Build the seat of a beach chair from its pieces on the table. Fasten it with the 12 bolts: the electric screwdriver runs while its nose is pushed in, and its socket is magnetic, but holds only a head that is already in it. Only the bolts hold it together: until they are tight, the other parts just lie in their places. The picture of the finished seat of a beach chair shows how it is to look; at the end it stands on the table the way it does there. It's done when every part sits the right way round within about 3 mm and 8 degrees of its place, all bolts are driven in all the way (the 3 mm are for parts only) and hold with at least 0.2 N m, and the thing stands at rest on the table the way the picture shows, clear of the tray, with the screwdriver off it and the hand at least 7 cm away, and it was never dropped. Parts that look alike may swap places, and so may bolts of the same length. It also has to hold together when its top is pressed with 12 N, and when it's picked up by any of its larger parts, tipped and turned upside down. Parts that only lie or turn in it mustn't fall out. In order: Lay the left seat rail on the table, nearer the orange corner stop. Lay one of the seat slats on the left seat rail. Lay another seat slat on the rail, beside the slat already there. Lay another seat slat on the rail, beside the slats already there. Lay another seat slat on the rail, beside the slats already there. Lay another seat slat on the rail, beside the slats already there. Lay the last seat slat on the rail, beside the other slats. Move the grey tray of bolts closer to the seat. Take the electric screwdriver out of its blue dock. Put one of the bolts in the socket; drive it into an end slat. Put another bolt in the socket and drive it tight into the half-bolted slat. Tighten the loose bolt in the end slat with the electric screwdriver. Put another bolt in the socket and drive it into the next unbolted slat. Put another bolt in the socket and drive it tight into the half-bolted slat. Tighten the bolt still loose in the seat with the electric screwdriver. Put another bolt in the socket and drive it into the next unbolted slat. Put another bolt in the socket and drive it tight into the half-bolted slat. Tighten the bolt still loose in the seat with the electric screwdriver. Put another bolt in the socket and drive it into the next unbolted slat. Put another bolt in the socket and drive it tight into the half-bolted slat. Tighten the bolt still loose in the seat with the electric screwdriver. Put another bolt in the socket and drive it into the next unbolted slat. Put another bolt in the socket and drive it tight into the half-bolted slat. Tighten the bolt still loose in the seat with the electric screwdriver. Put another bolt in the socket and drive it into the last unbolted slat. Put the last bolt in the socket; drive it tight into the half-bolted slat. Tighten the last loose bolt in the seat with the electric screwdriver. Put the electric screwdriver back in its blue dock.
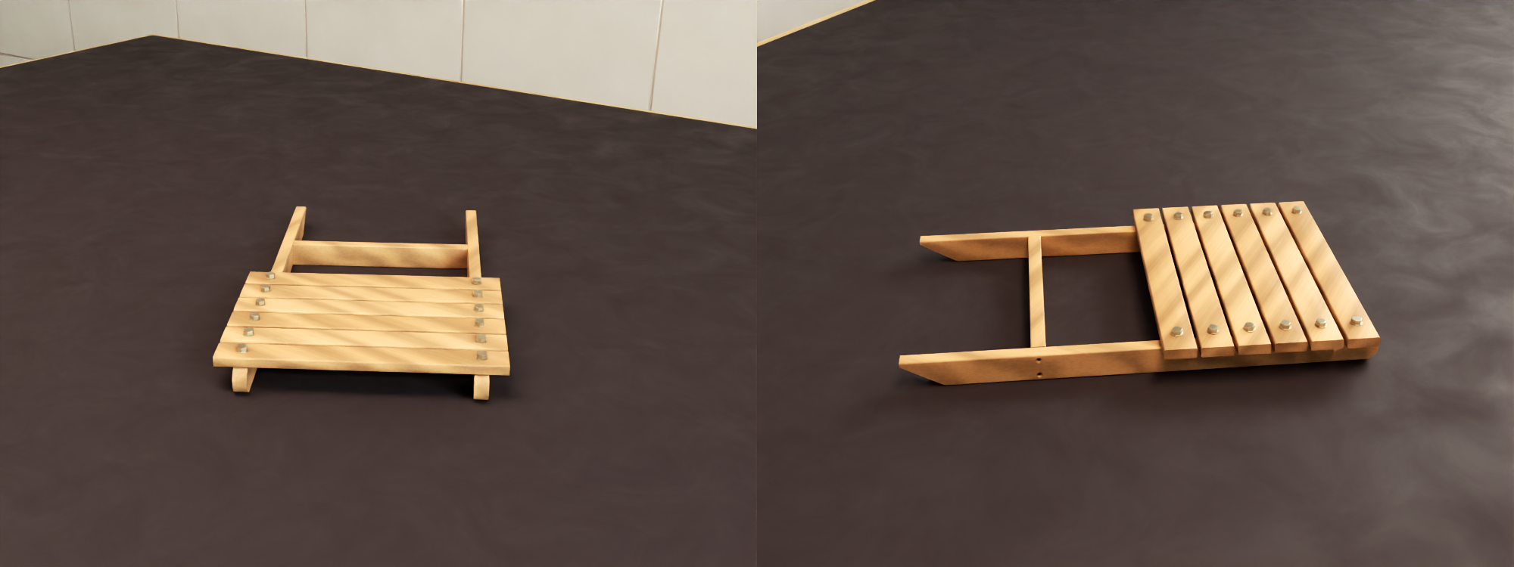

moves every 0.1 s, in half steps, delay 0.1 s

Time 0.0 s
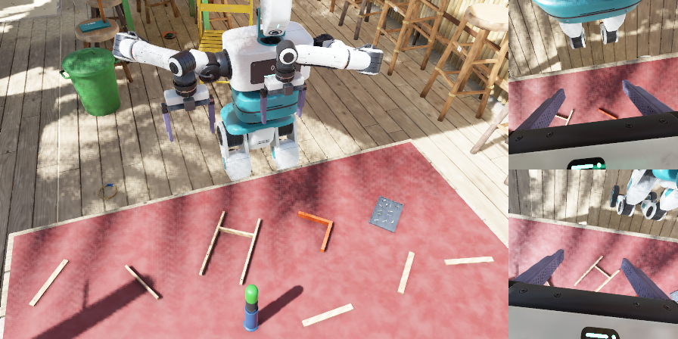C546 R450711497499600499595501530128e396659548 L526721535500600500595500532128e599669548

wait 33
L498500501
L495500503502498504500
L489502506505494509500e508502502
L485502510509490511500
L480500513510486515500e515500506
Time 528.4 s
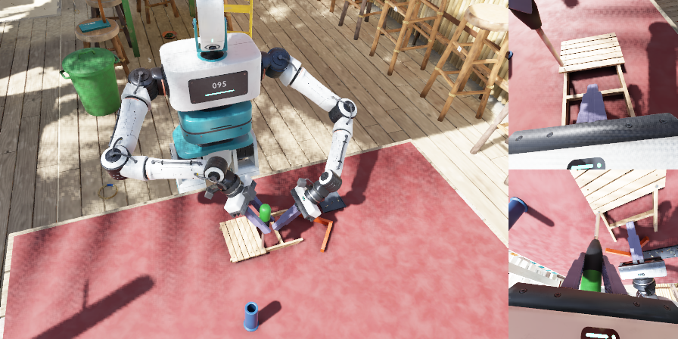C546 R515752435560577481530500595035e399705458 L521787458432569477468501595000e585721544

hold
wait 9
R500502500
R500506500
R502510499
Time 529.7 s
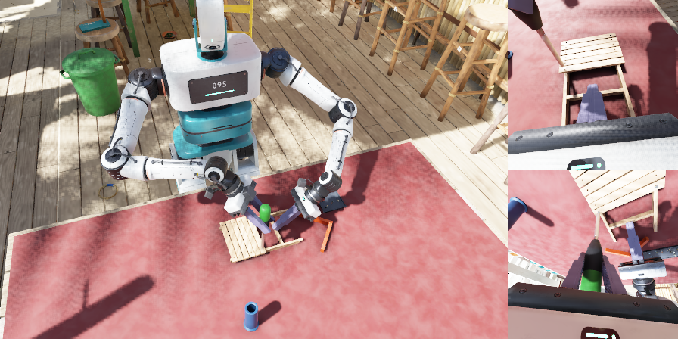C546 R515752436560577481530500595035e399705458 L521787458432569476468501595000e585721544

R502508499
R502506499
R502504499
R502506499
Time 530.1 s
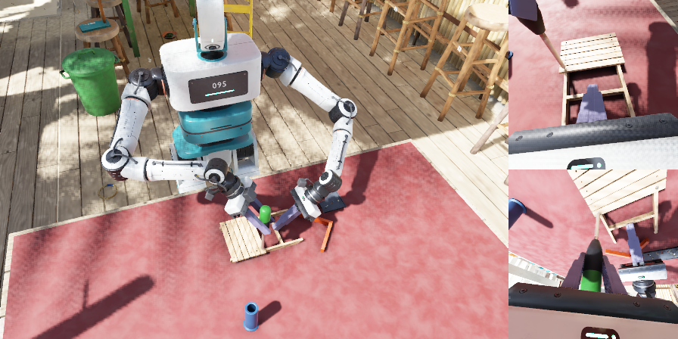C546 R515754436560577481530500595035e399706459 L521787458432569476468501595000e585721544

R499508498
R499510498
R499512498
R499512498
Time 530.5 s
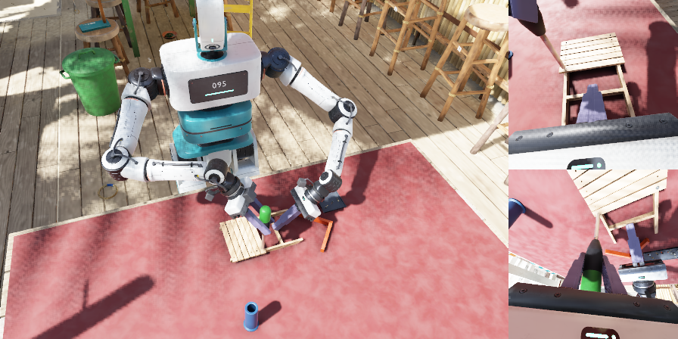C546 R515754436561577481530500595035e399706459 L521787458432569476468501595000e585721544

hold
R499512498
hold
R499512498
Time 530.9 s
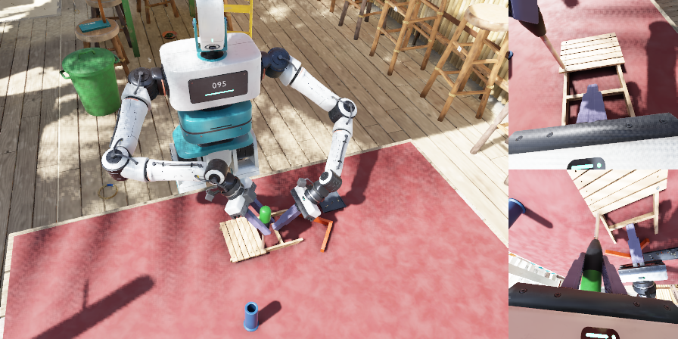C546 R515754436560577481530500595035e399706459 L521787458432569476468501595000e585721544

hold
R501510497
hold
R500510500
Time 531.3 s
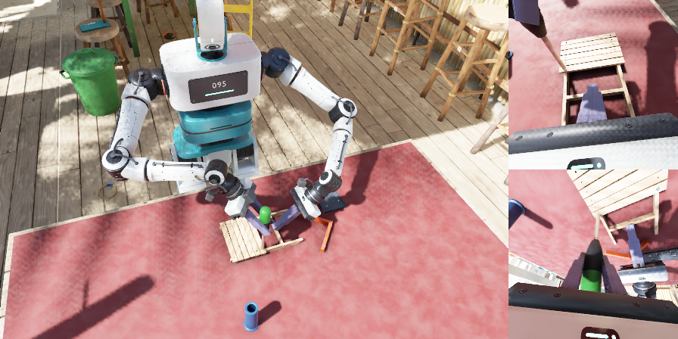C546 R515755436560577481530500595035e400707459 L521787458432569476468501595000e585721544

hold
R499512498
hold
R501512497
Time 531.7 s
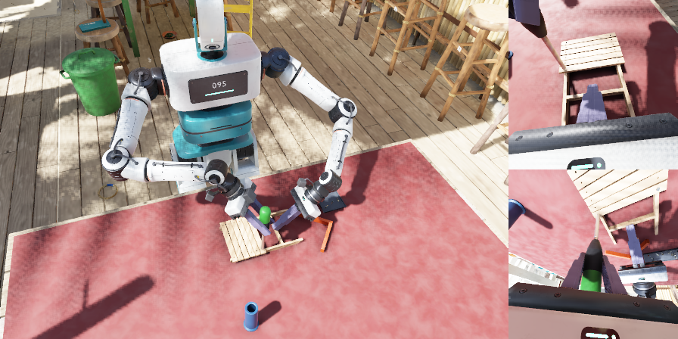C546 R515755436560577481530500595035e399707459 L521787458432569476468501595000e585721544

hold
R502512499
hold
R499512498
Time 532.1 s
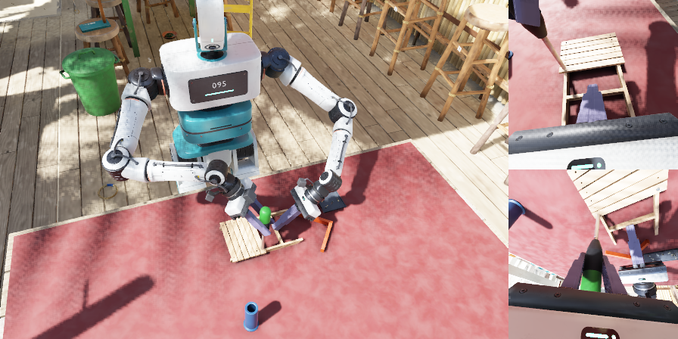C546 R515755436560577481530500595035e400707459 L521787458432569476468501595000e585721544

R499512498
hold
hold
hold
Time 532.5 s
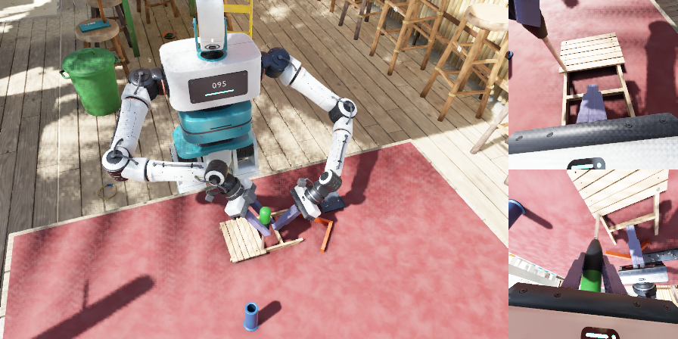C546 R515755436560577481530500595035e399707459 L521787458432569476468501595000e585721544

hold
R501512497
hold
hold
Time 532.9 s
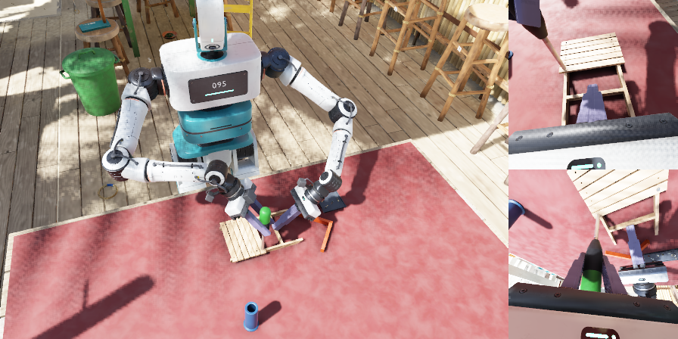C546 R515756436560577481530500595035e400707459 L521787458432569476468501595000e585721544

hold
hold
hold
hold
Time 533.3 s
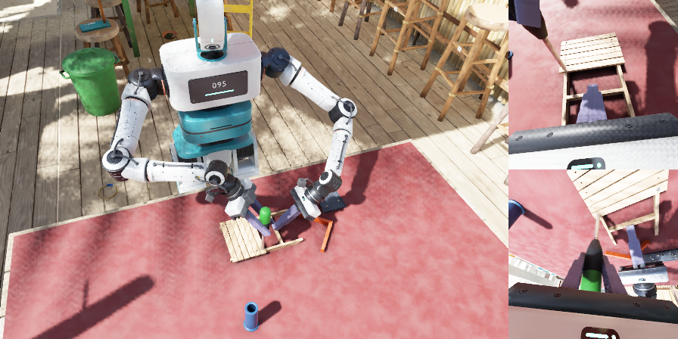C546 R515756436560577481530500595035e400707459 L521787458432569476468501595000e585721544

hold
hold
hold
hold
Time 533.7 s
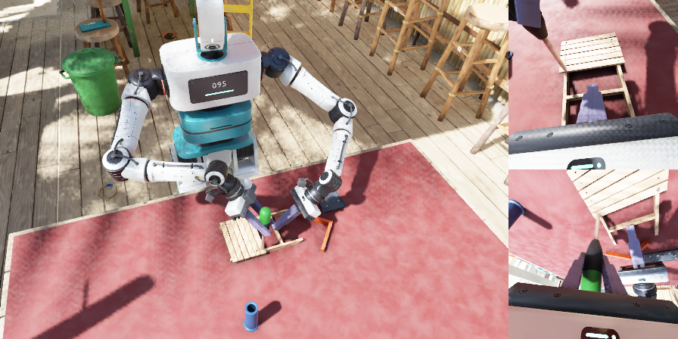C546 R515756436560577481530500595035e400707459 L521787458432569476468501595000e585721544

hold
R501510497502502499500
hold
hold
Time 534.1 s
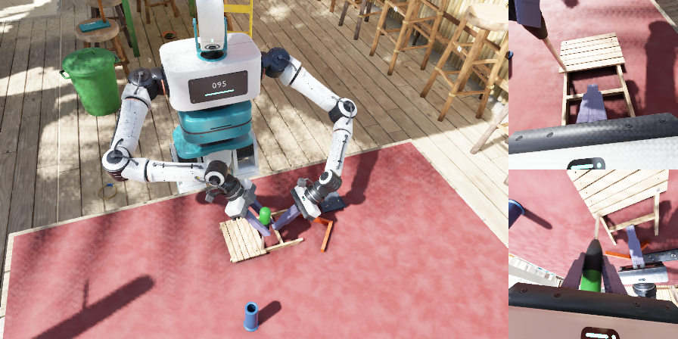C546 R515756436560577481530500595035e400707459 L521787458432569476468501595000e585721544

hold
R500506500
R500502500
R499500498
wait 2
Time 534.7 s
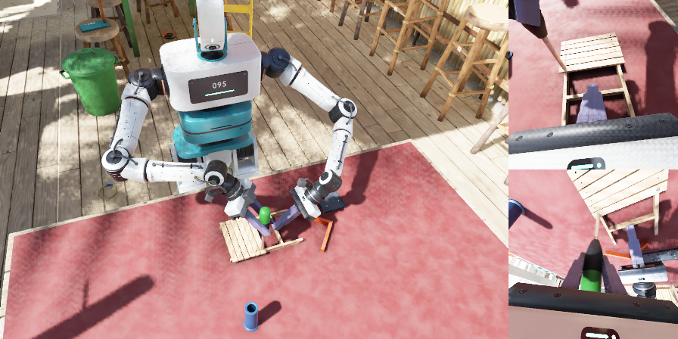C546 R515755436561577481530500595035e399707459 L521787458432569476468501595000e585721545

hold
hold
hold
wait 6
R502502499
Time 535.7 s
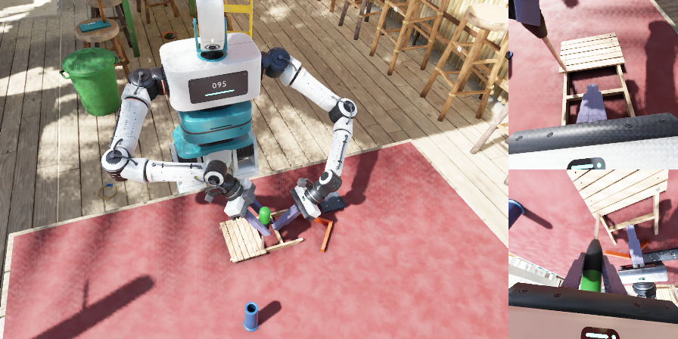C546 R515755436561577481530500595035e399707459 L521787458432569476468501595000e585721544

hold
hold
hold
hold
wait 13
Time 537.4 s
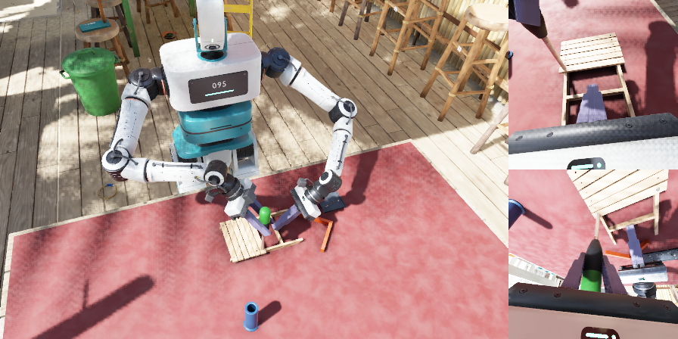C546 R515755436561577481530500595035e399707459 L521787458432569476468501595000e585721544

hold
hold
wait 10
R502500499
R502498499e501492497
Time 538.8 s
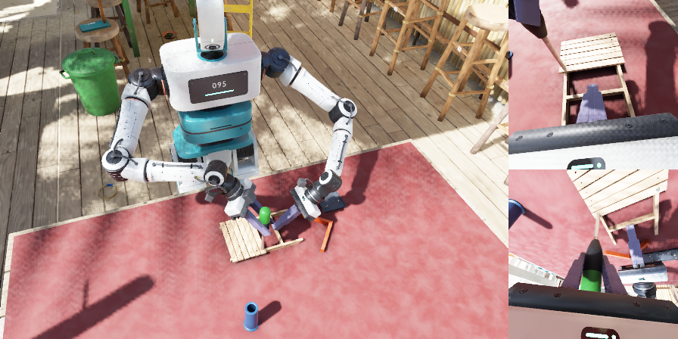C546 R515755436561577481530500595035e399707459 L521787458432569476468501595000e585721544

R502490499
R502476499
R500458500
R496446502500502500500 L501520506
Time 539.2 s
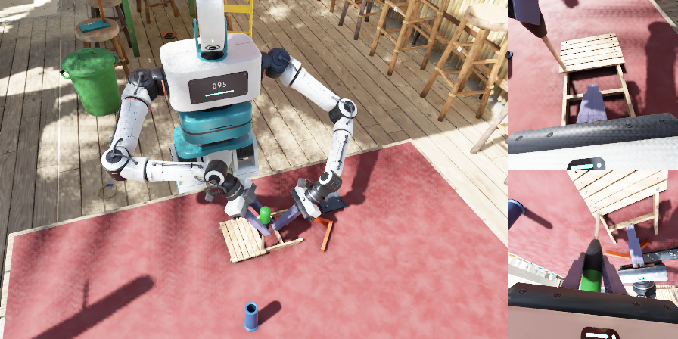C546 R515754435561577481530500595035e399705458 L521787458432569477468501595000e585721545

R490444503501508502500 L501516506
R479446512501516502500 L500506504
R467452523502524504500 L499494503503502496500
R456454529502532504500 L499476503497506495500
